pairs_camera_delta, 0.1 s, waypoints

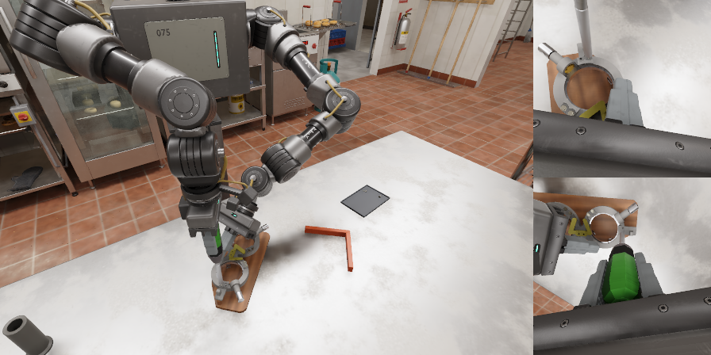R -110 131 577, 3 81 59, 4 58 -81, 33. L -120 195 709, -46 88 -10, -79 -35 51, 0. Base. Camera 642, -2 -81 -59

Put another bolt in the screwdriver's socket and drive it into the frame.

R: position x=+0 y=+1 z=+0 grip=-31 | L: position x=+0 y=-1 z=+0 rotation rx=-0.1 ry=-0.1 rz=+0.5 grip=+1 | base forward=+0 left=+0 turn_left=+0.0
